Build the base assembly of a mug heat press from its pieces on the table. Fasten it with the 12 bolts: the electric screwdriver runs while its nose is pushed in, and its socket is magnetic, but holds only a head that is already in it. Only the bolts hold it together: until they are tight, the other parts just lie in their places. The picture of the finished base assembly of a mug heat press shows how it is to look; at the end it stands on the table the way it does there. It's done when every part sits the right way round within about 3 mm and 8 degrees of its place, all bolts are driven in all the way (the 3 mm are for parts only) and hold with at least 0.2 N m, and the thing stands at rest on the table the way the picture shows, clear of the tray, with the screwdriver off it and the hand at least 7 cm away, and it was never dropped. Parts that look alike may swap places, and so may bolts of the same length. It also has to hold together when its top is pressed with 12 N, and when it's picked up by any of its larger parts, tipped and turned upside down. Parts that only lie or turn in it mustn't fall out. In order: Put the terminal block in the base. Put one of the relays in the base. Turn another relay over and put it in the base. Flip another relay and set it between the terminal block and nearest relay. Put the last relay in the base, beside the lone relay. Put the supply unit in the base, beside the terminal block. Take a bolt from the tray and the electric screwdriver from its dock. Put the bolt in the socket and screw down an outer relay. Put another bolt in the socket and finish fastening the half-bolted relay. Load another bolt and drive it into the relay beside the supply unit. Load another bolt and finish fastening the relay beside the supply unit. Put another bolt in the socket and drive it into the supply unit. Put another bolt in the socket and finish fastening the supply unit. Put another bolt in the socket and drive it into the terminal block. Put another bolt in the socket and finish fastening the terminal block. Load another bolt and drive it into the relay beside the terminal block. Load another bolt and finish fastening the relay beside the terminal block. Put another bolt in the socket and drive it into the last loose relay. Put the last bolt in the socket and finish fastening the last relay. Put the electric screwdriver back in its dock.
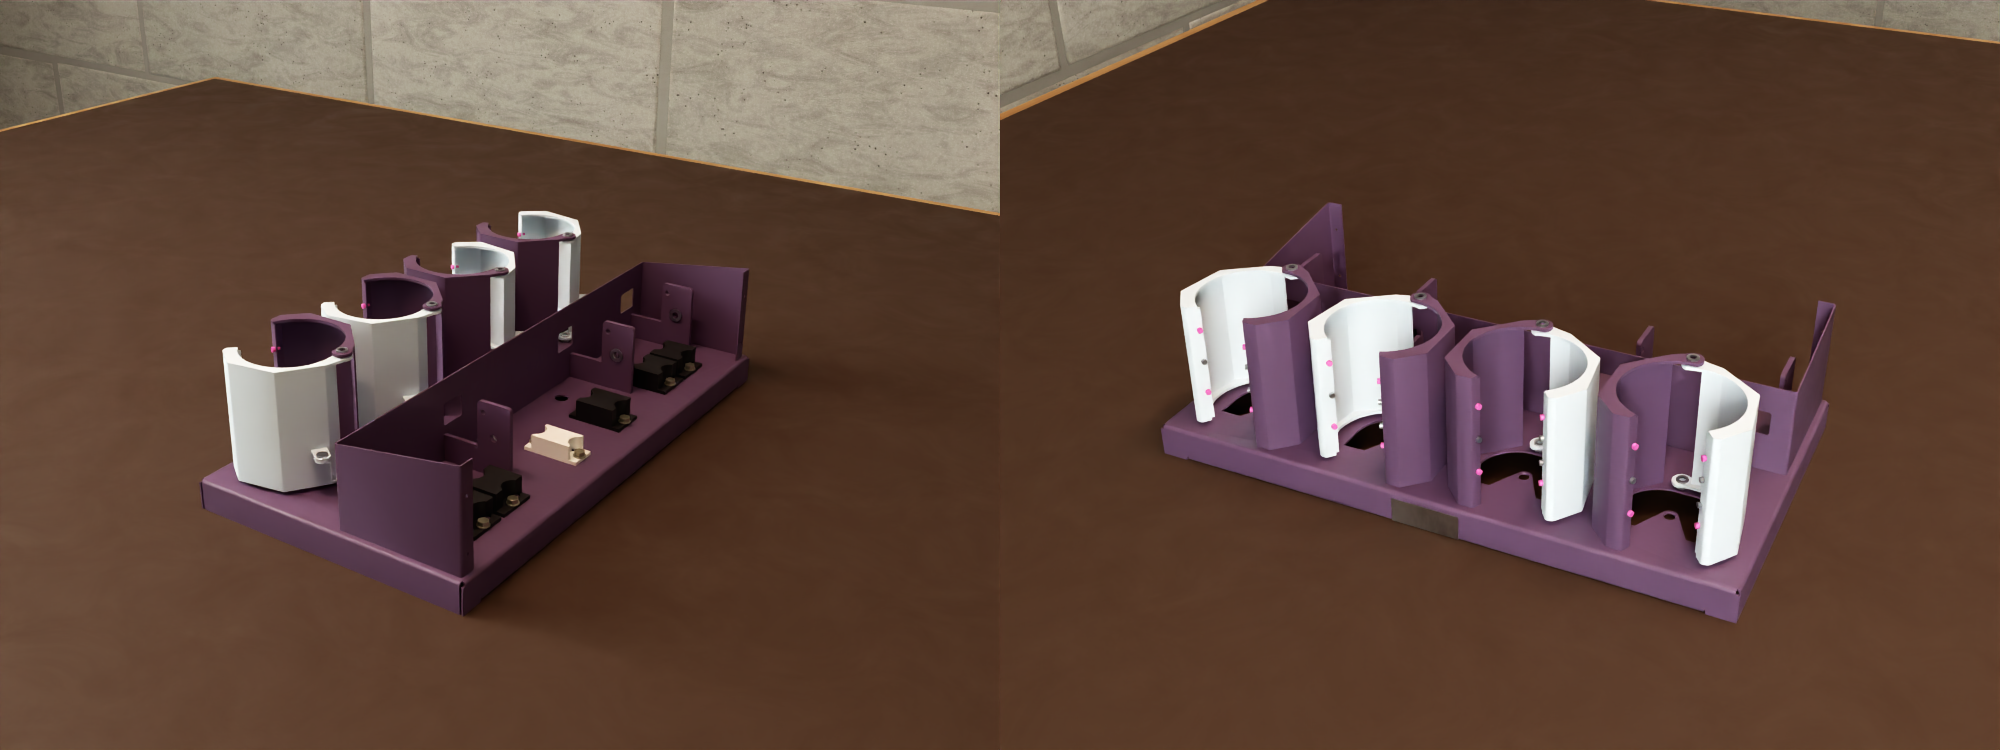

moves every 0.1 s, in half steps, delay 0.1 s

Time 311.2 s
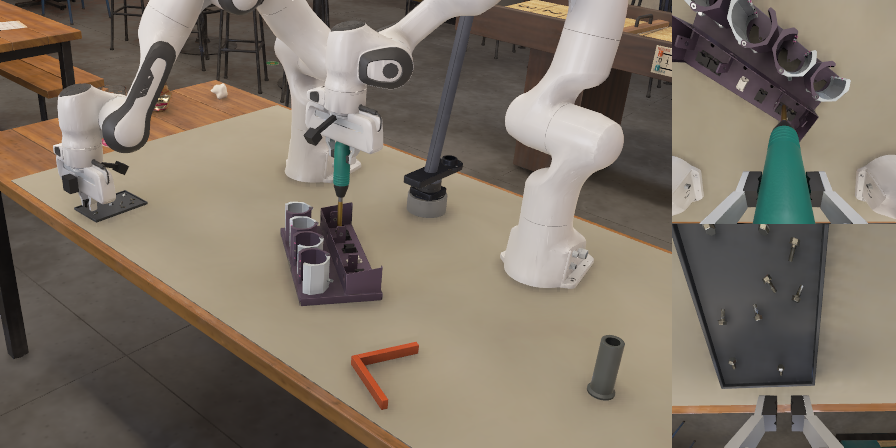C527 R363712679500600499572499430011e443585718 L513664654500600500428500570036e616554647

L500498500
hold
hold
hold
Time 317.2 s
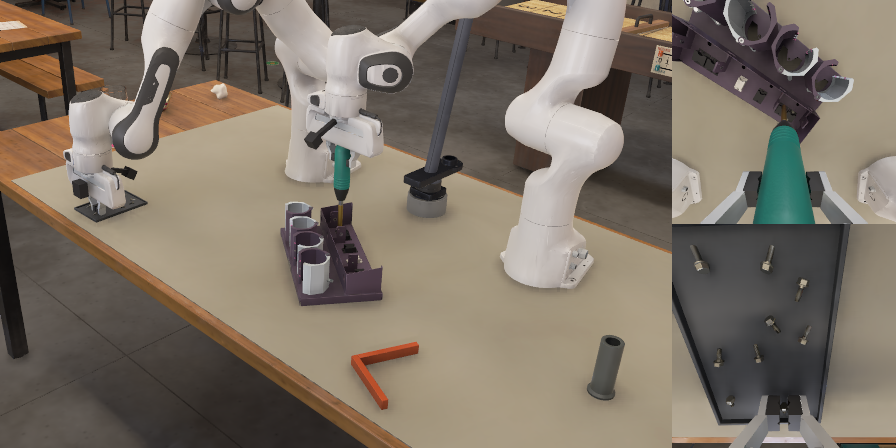C527 R368716684500600499572500430006e443584719 L513666654500600500428500570036e615554646

hold
R500494500
R501484502
R506484506
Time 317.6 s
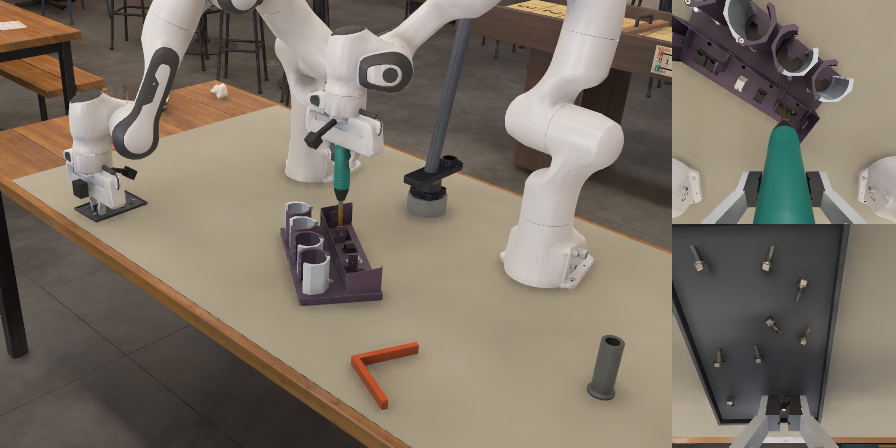C527 R368716684500600499572500430006e443584719 L513666654500600500428500570036e615554646

R515496512
R515508512
R505508504
R500510500
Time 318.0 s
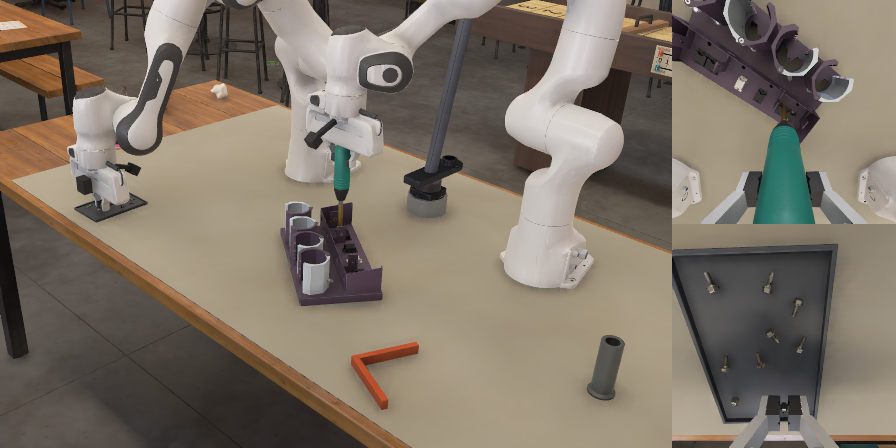C527 R370715686500600499572500430006e444582720 L513666654500600500428500570036e615554646

R500510500
hold
R500502500500500500505
hold
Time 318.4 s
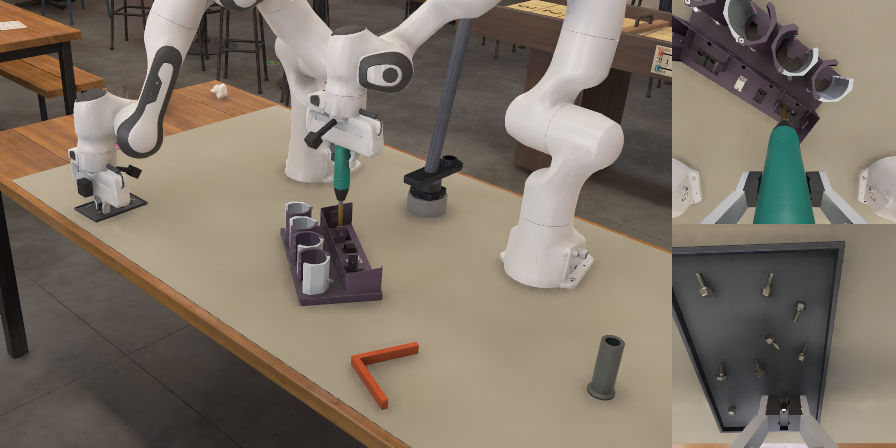C527 R370716686500600499572500430006e443583720 L513666654500600500428500570036e615554646

hold
hold
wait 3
R500496500
R500488500
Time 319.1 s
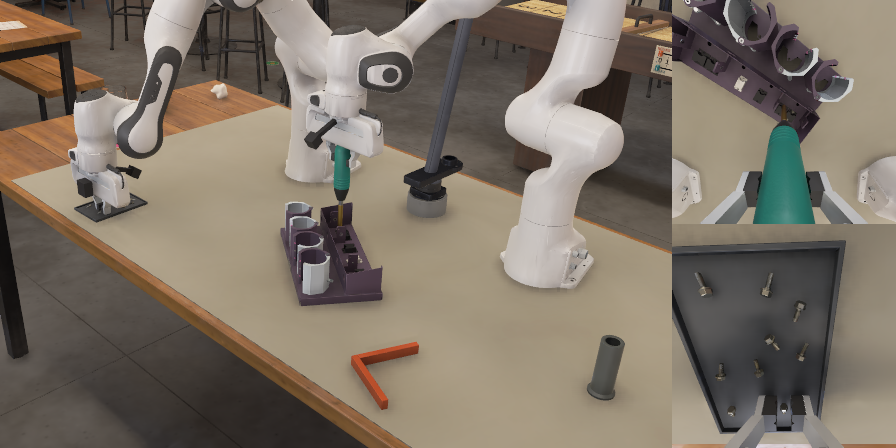C527 R370716686500600499572500430011e443583720 L513666654500600500428500570036e615554646

R493484493
R482488483
R477494479
R482496483
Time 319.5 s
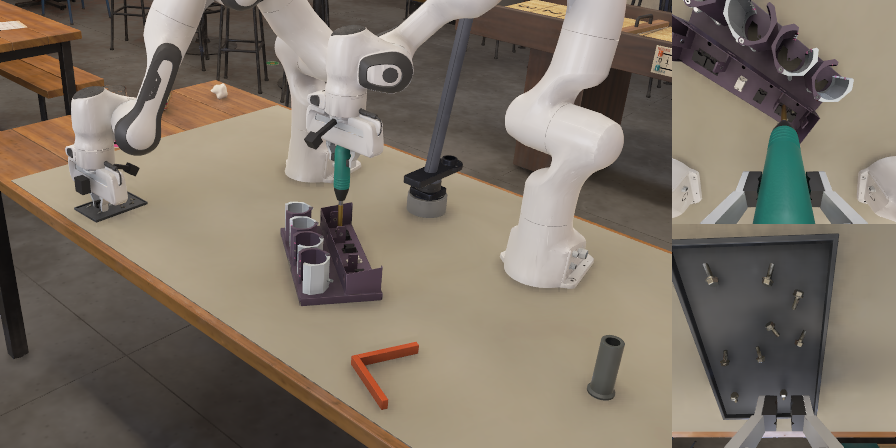C527 R368714684500600499572500430011e443583719 L513666654500600500428500570036e615554646

R488498488
hold
hold
hold
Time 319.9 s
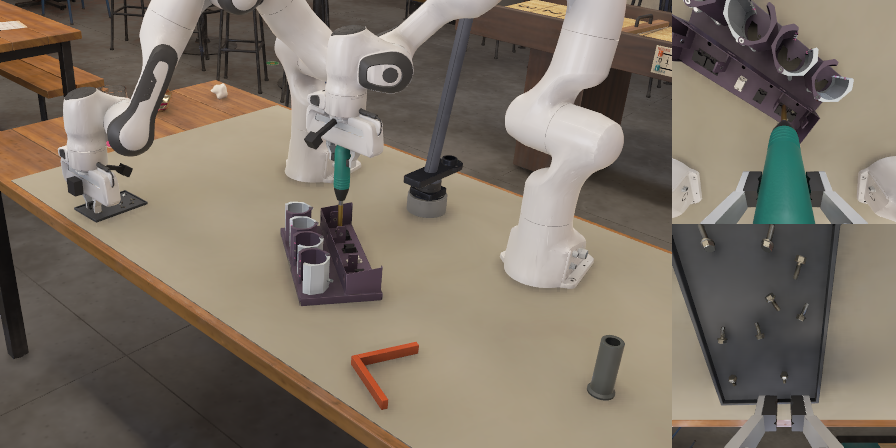C527 R366714682500600500572500430011e443584719 L513666654500600500428500570036e615554646

R500498500
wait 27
R500500500500500500503
R501504502 L500500500
R504512502 L500504500
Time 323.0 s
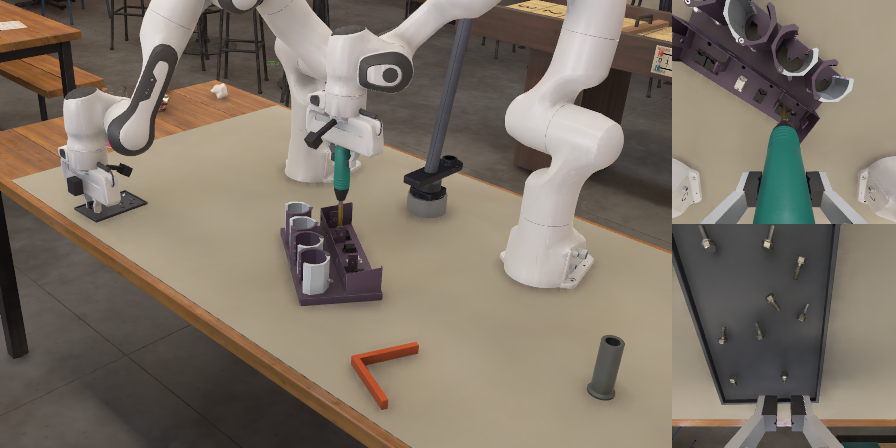C527 R366713682500600499572500430012e443584719 L513666654500600500428500570036e615554646

R504514502500500500495 L500508500
R503510501 L500508500
R500504500 L500510500
R500504500
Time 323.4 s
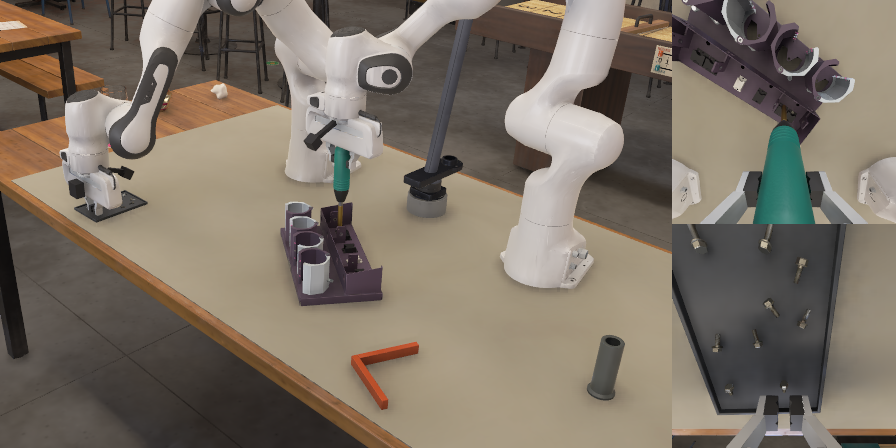C527 R366715682500600499572500430008e442585718 L513667654500600500428500570036e614554645

R500504500
R499504498
R500504500
R500502500 L501508502
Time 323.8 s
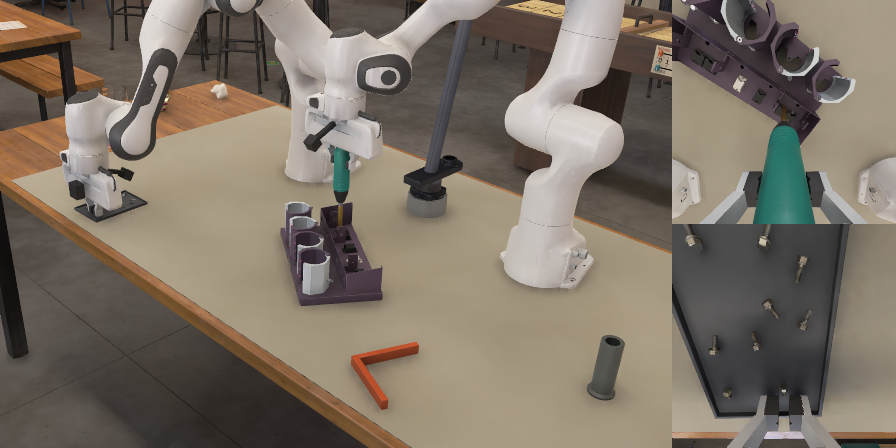C527 R366716682500600499572500430008e442585718 L513667654500600500428500570036e613554645

hold
hold
R500500500500500500492
hold
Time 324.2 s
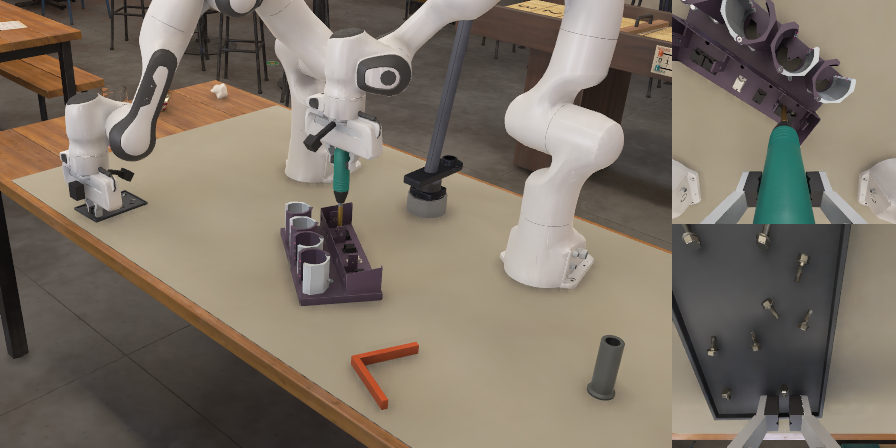C527 R366717682500600499572500430008e442585718 L513668655500600500428500570036e613554645

hold
hold
hold
hold
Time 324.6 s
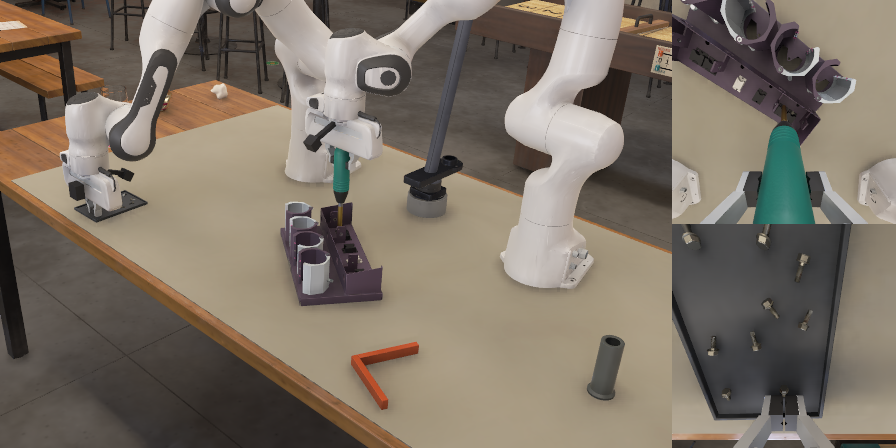C527 R366717682500600499572500430002e442585718 L513668655500600500428500570036e613554645

hold
R500496500
R500490500
R500486500
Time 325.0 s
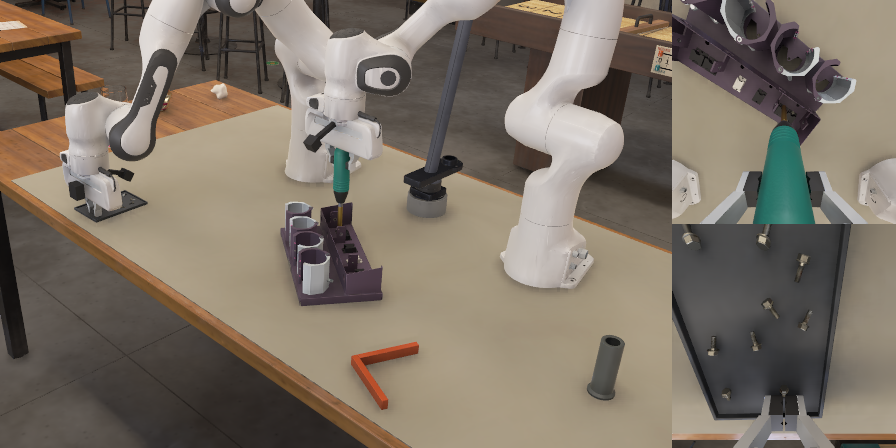C527 R366716682500600499572500430002e442585718 L513668655500600500428500570036e613554645

R500486500
R500488500 L501506502
hold
L503506501
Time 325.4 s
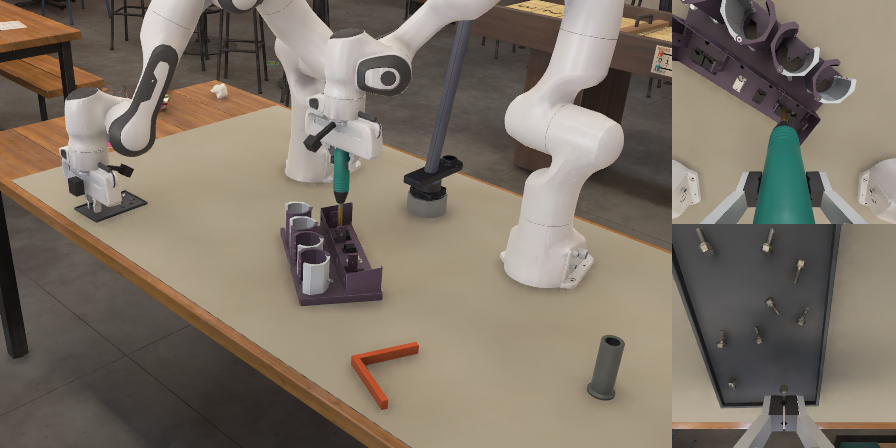C527 R366713682499600499572500430002e443583719 L513668655500600500428500570036e613554645

hold
hold
hold
L500506500
